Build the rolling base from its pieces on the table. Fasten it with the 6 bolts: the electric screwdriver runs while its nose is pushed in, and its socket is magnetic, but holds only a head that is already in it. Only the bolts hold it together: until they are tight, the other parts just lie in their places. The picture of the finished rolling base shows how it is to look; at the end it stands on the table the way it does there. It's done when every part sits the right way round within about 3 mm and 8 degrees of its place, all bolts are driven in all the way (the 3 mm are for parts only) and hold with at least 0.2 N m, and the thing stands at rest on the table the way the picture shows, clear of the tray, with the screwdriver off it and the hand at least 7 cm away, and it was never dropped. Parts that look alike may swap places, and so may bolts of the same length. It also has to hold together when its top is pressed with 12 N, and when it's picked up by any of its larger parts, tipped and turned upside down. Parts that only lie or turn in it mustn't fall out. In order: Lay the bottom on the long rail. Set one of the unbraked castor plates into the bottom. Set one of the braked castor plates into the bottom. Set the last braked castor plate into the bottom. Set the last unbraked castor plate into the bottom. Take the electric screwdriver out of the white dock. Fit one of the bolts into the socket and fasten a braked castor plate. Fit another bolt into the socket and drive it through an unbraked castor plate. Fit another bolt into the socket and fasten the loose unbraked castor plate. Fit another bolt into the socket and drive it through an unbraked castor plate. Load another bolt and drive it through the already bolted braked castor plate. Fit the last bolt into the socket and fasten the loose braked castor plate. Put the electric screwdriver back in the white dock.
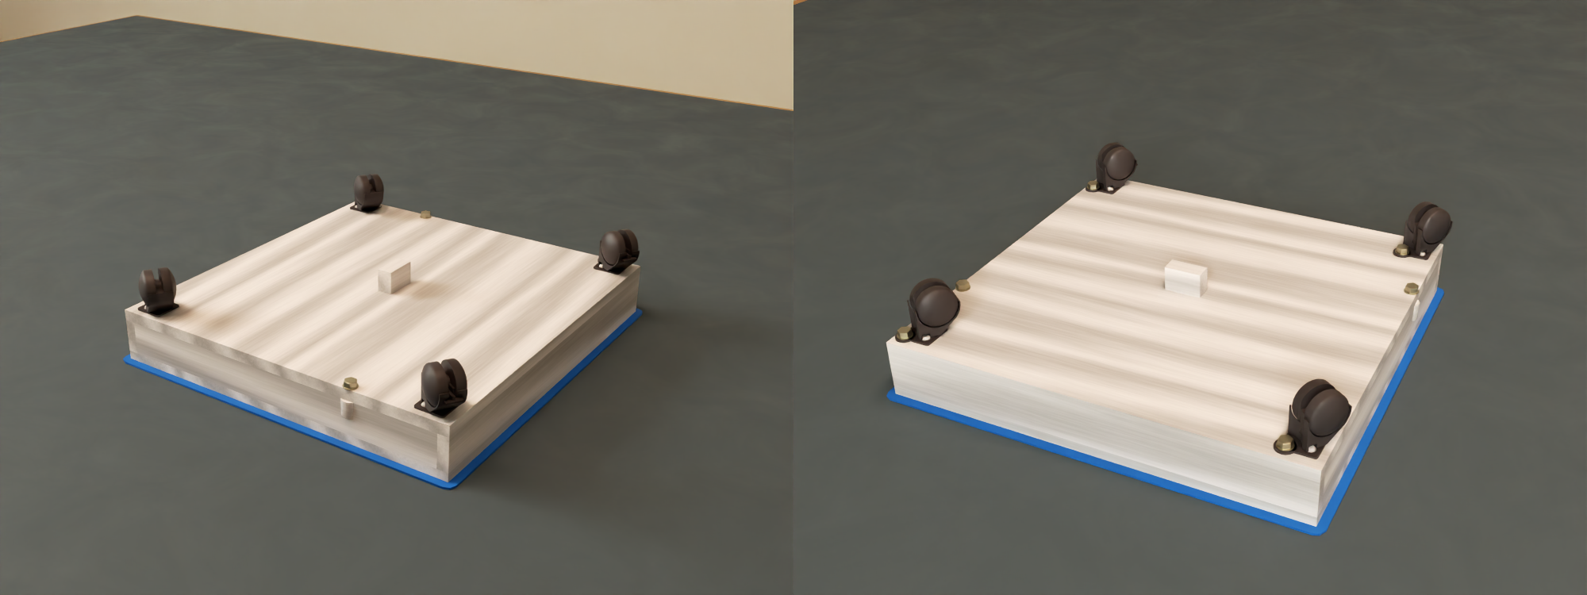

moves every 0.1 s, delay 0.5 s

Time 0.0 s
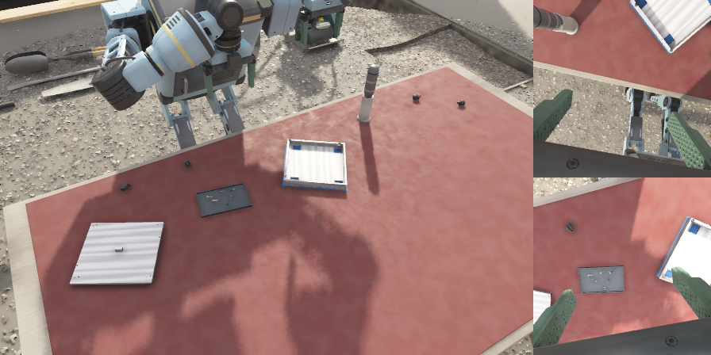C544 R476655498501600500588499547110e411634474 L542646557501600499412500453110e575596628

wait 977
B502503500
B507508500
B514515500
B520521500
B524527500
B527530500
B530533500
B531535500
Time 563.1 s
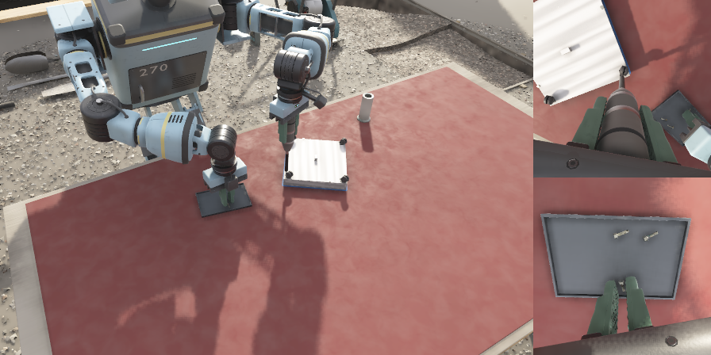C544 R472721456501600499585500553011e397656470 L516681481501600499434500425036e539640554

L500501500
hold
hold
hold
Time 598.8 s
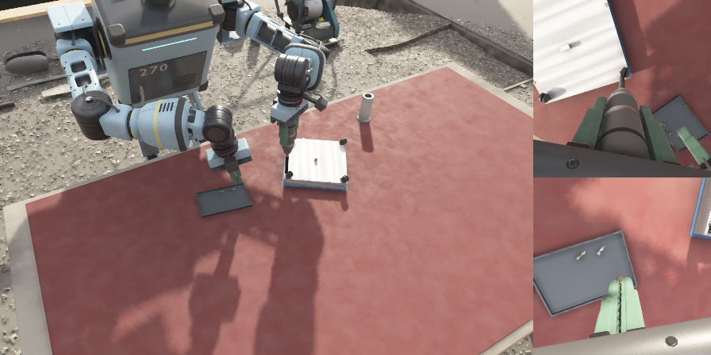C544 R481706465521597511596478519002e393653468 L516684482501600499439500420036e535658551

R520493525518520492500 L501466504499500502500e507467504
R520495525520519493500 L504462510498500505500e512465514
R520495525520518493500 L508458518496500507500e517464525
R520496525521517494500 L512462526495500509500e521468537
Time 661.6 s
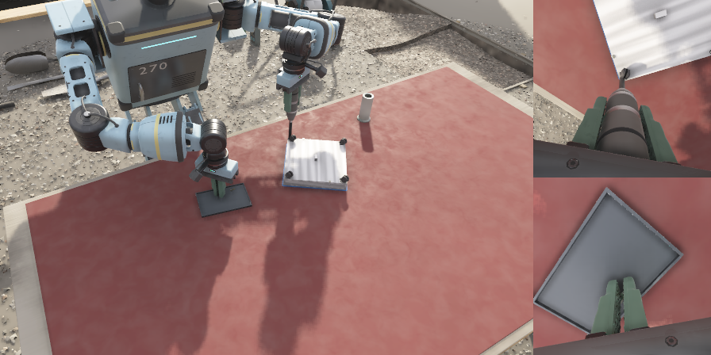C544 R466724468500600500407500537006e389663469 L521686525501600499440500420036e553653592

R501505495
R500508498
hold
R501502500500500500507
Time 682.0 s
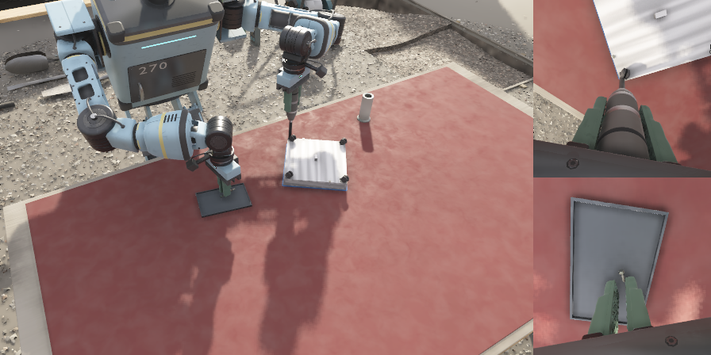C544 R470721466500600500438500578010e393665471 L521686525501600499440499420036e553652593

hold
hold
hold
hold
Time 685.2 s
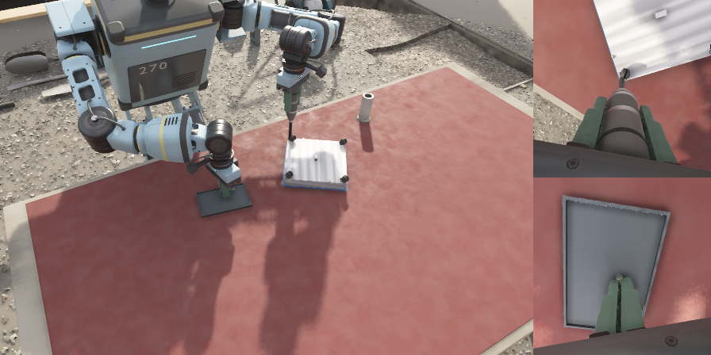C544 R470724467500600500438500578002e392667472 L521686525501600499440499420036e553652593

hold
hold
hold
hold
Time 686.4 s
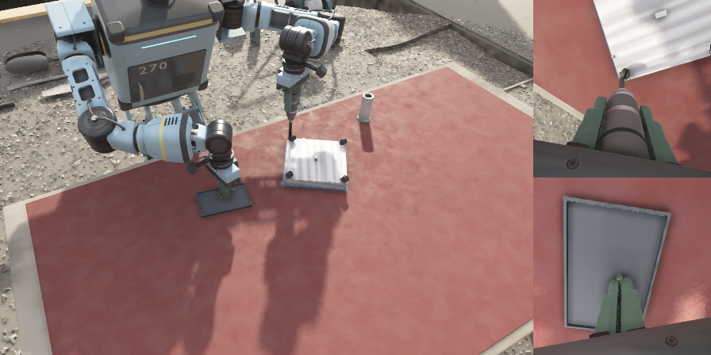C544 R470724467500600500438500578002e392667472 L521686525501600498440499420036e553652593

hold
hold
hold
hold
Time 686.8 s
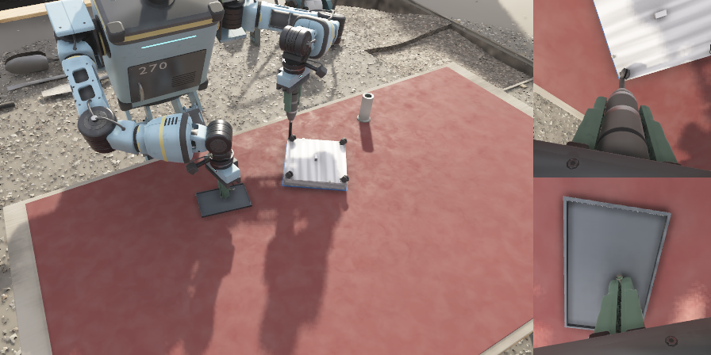C544 R470724467500600500438500578002e392667472 L521686525501600498440499420036e553652593

hold
hold
hold
hold
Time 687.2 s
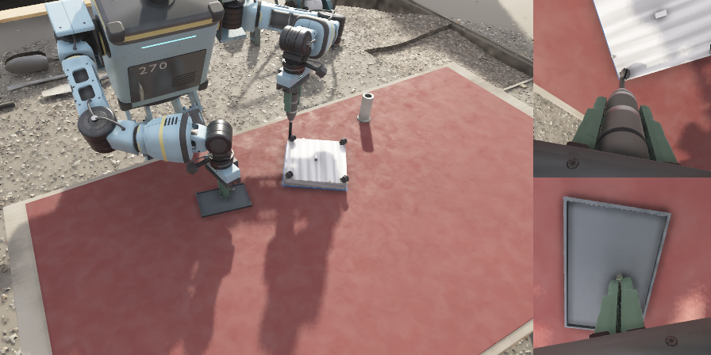C544 R470724467500600500438500578002e392667472 L521686525501600498440499420036e553652593

hold
hold
hold
hold
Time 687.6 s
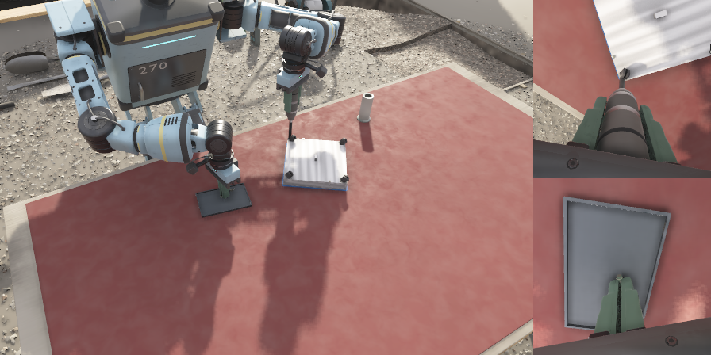C544 R470724467500600500438500578002e392667472 L521686525501600498440499420036e553652593

hold
hold
hold
hold
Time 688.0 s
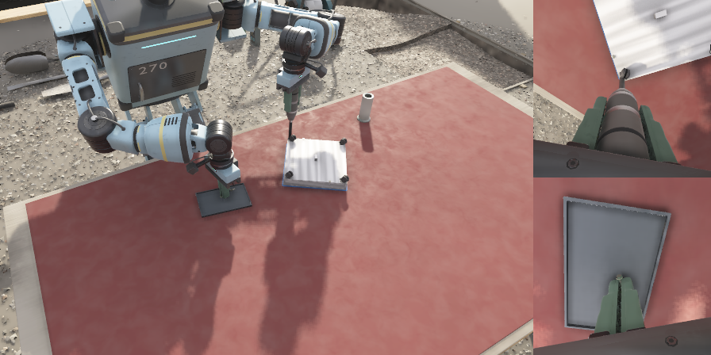C544 R470724467500600500438500578002e392667472 L521686525501600498440499420036e553652593

hold
hold
hold
hold
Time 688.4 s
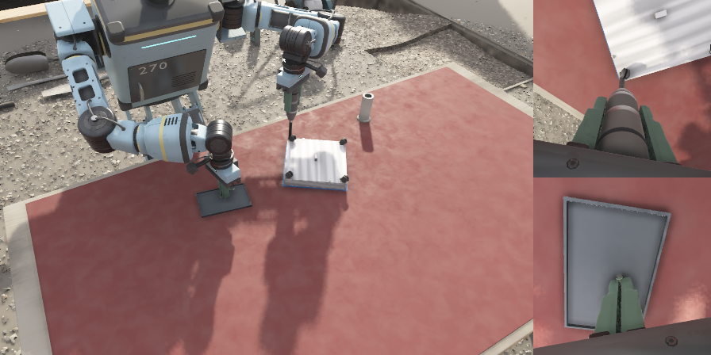C544 R470724467500600500438500578002e392667472 L521686525501600498440499420036e553652593

hold
hold
hold
hold
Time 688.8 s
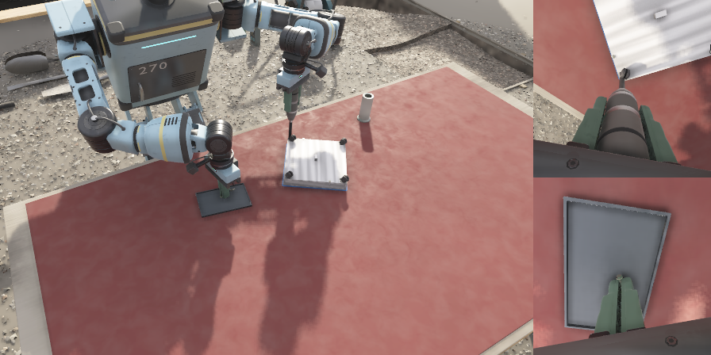C544 R470724467500600500438500578002e392667472 L521686525501600498440499420036e553652593

hold
hold
hold
hold
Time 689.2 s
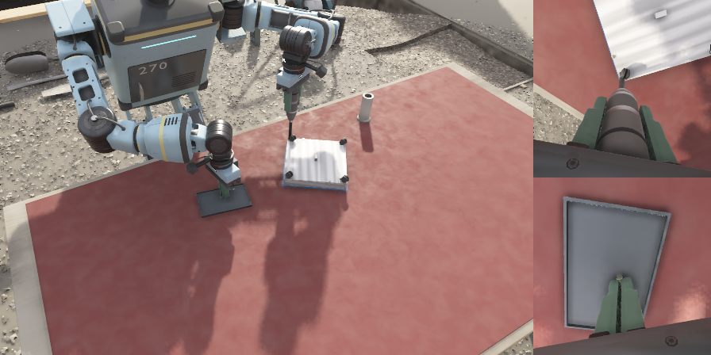C544 R470724467500600500438500578002e392667472 L521686525501600498440499420036e553652593

hold
hold
hold
hold
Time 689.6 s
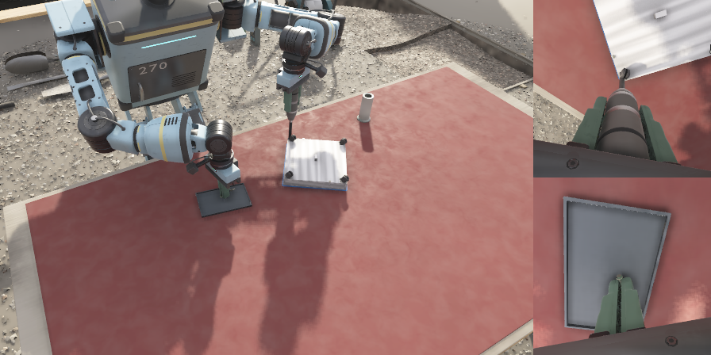C544 R470724467500600500438500578002e392667472 L521686525501600498440499420036e553652593

hold
hold
hold
hold
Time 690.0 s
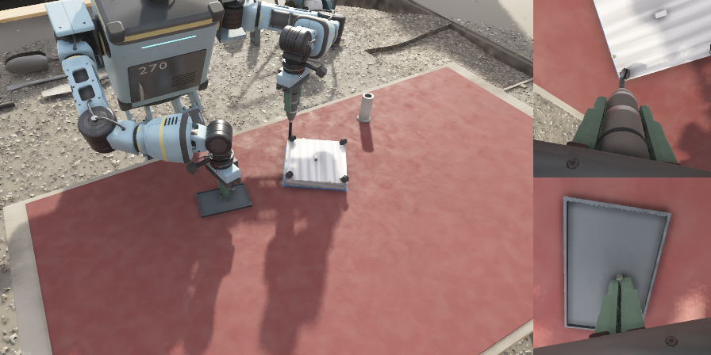C544 R470724467500600500438500578002e392667472 L521686525501600498440499420036e553652593

hold
hold
L500503500501498500500
L500502500501495500500
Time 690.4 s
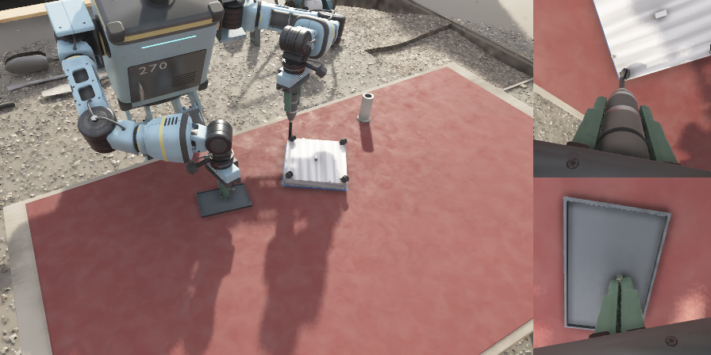C544 R470724467500600500438500578002e392667472 L521686525501600498440499420036e553652593

L500501501501495500500
L500499501500497500500
L500497501
L500496500
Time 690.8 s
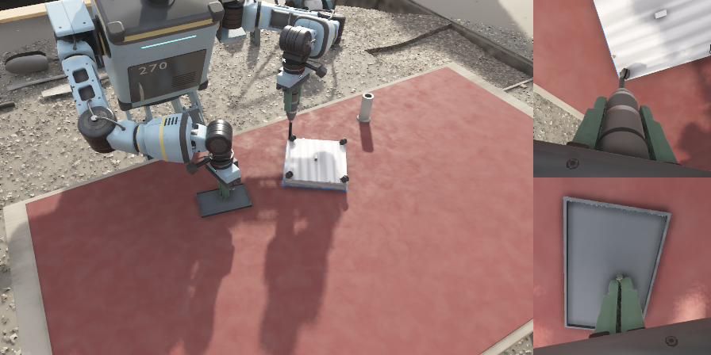C544 R470724467500600500438500578002e392667472 L521686525501600498440499420036e553652593

L500494500
L500492500
hold
L500498500
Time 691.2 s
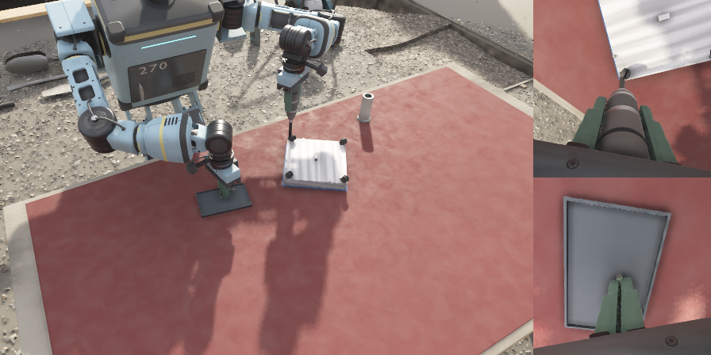C544 R470724467500600500438500578002e392667472 L521686525501600499445499416036e553652592

hold
hold
hold
Le498513495
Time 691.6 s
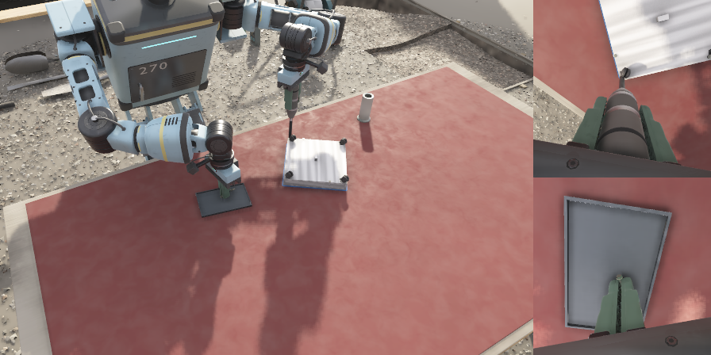C544 R470724467500600500438500578002e392667472 L521684525501600499445500416036e553652592

hold
hold
hold
hold
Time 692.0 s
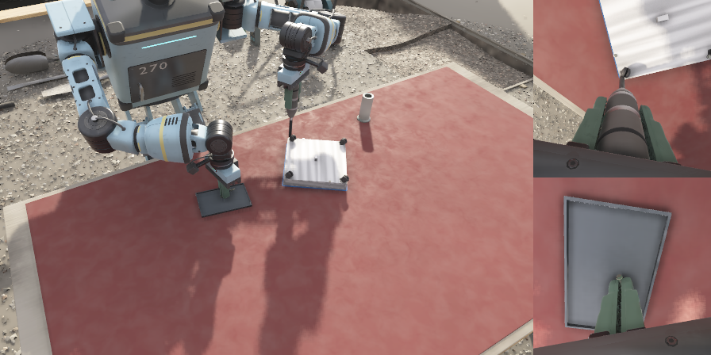C544 R470724467500600500438500578002e392667472 L521683525501600499445500416036e553651592

hold
hold
hold
hold
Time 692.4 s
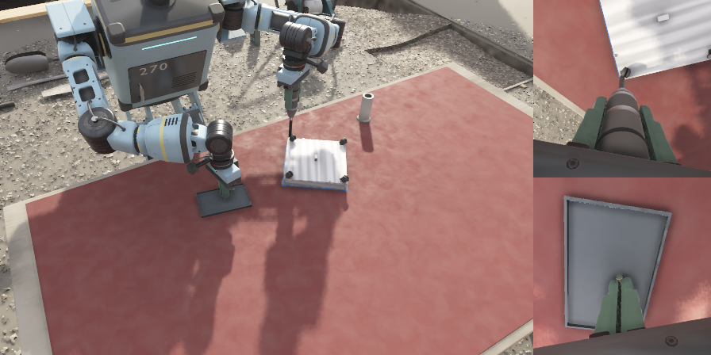C544 R470724467500600500438500578002e392667472 L521683525501600499445500416036e553655591

hold
R500494501
R499485501
R502476502500494498500
R505473505500487495500
R508474507500480492500
R509480508500476490500
R510483510499474488500
R510485512497474488500
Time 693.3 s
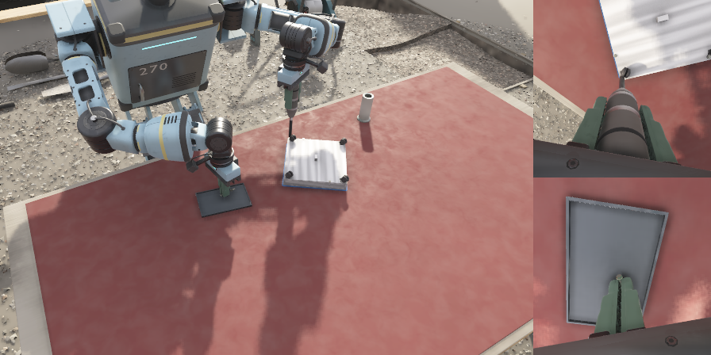C544 R470721467500600500438500578002e392666471 L521684525501600499445500416036e553655591

R511487513496474488500
R513488514495475489500
R513490514494475489500
R513491514493475488500
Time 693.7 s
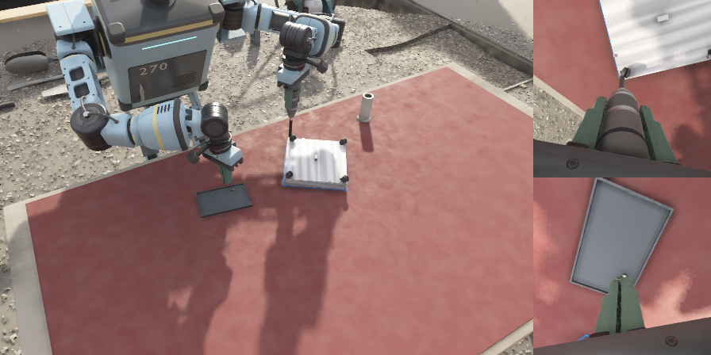C544 R473711470511599501420508559002e390662469 L521683525501600499445500416036e553655591

R513493514492475488500
R514493515491476488500
R515494516490476488500e497500500
R514495516489476488500
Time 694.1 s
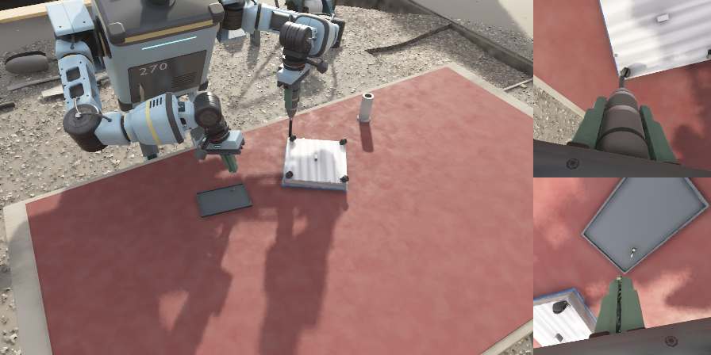C544 R478705476527596502406526524002e386662468 L521683525501600499445500416036e553655591

R514496516488477488500
R514497516488478488500
R515496516486478487500
R515496515485479487500
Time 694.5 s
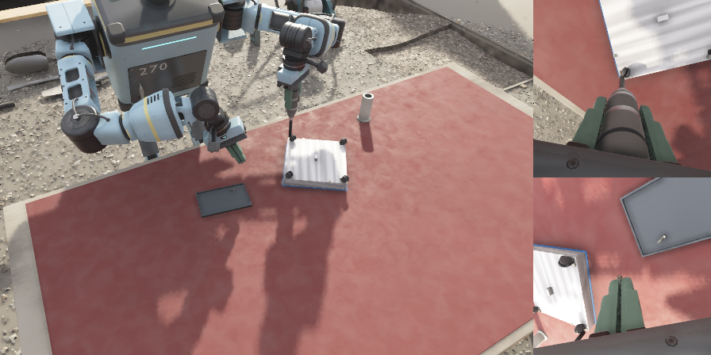C544 R484701482542591503411542485002e385663467 L521683525501600499445500416036e553655591

R516497514485480487500 L499494500
R516497514484481488500 L499487500e501488499
R516497514483481488500 L500477500500500501500e503477501
R516497514482481487500 L502469500499500502500e503471503
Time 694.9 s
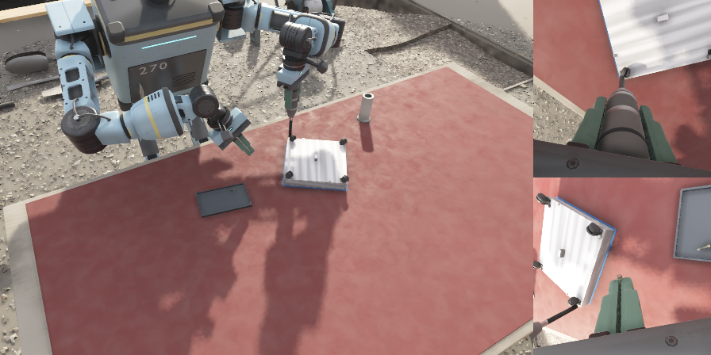C544 R490699489556583504431550448002e384664468 L521684525501600499445500416036e553654591

R516499514482482487500 L503462496497500506500e502470505
R516497513481484487500 L505457490494500510500e501471506
R517498512480485487500 L511459484493500512500
R518499512479485487500 L516465479493500513500
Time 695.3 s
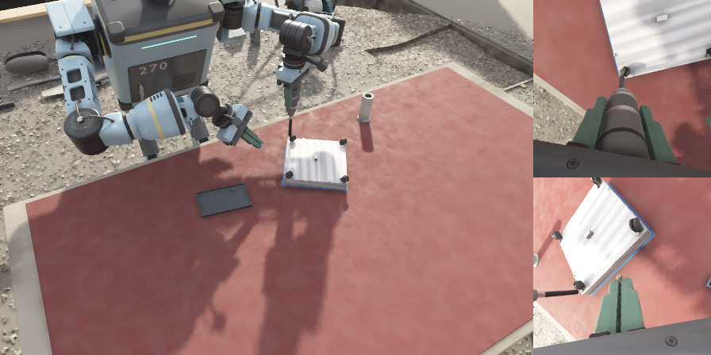C544 R497698495569572505460544420002e385665469 L520681525501600499445500416036e553653590

R521498510480486488500e512501504 L518475476494500511500
R524498509482488489500 L517488476495499508500e498497490
R524498507487492492500 L511499481497500505500
R521498504494497496500 L503507489
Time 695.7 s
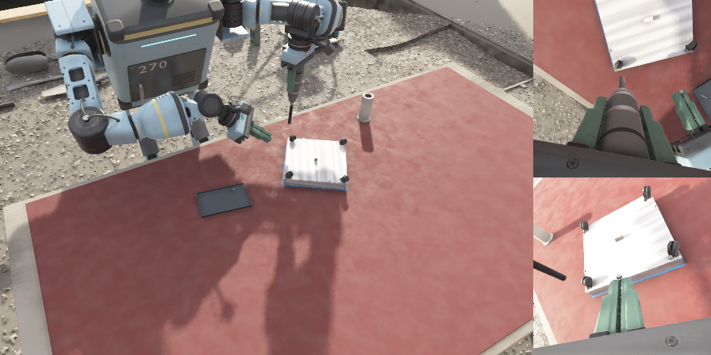C544 R504697501580560506490523403002e387666470 L522666523492600495446491417036e554640592

R512502502 L499511496
R505498500
hold
hold
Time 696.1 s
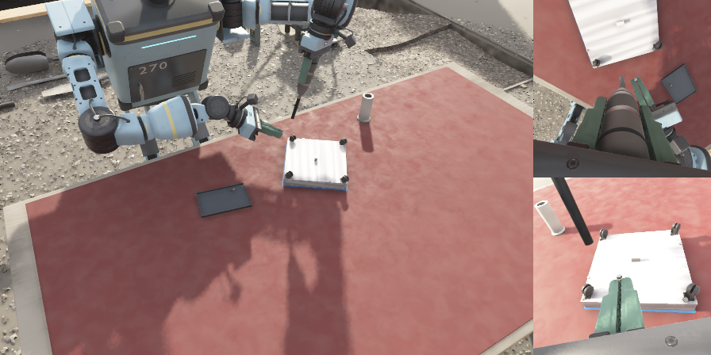C544 R513696505588548507512493401002e393666472 L529656514476596486449476418036e553638589

R500500500
hold
hold
hold
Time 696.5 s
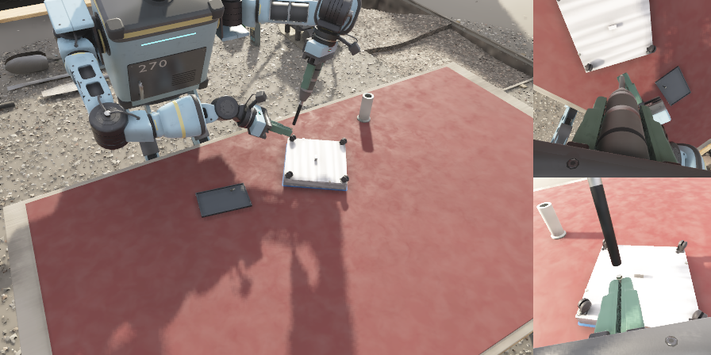C544 R519696506589545507514487402002e397666475 L530658511474596485449474418036e553639588

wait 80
R500499500
R501495501
R502492501
R502493501
R502495501
R501497501
R500497501
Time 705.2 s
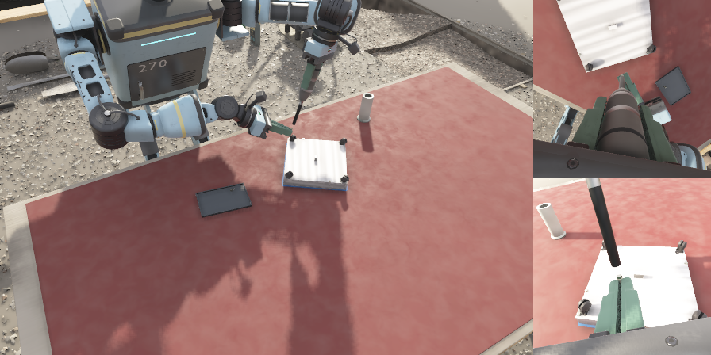C544 R519696506589545507514488402002e397666475 L530658511474596485449474418036e553639588

hold
R501497500
R501496501 L500500500
R502494501
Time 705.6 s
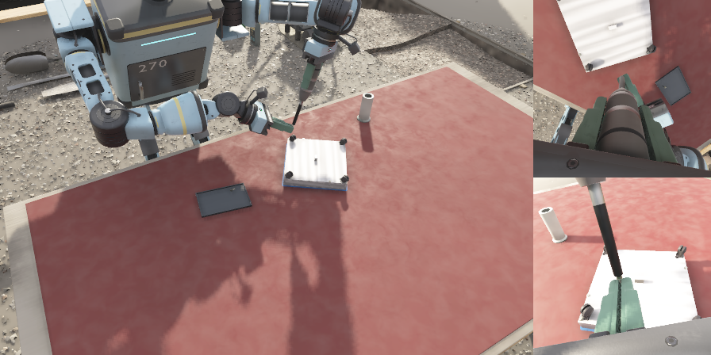C544 R520693506589545507514488402002e398664475 L530658511474596485449474418036e553639588

R502493502
R502494501
R502494501
hold
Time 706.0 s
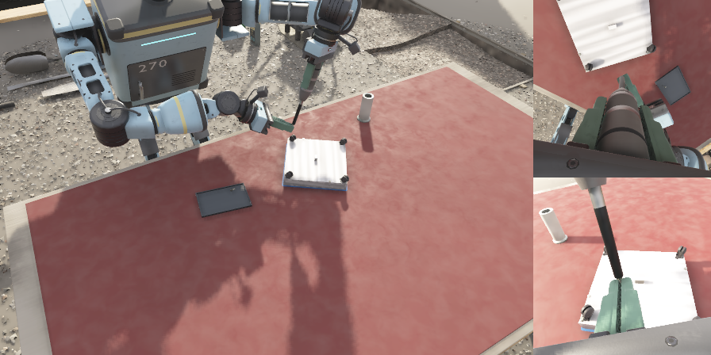C544 R520692506589546507514488402002e399664475 L530658511474596485449474418036e553639588

R501496501
R501497501
R499500501
R498503500
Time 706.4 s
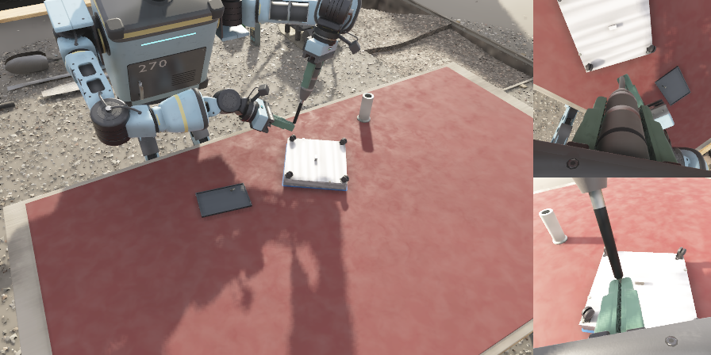C544 R520691507589546507514488402001e399663475 L530658511475596485449474418036e553639588

hold
hold
hold
hold
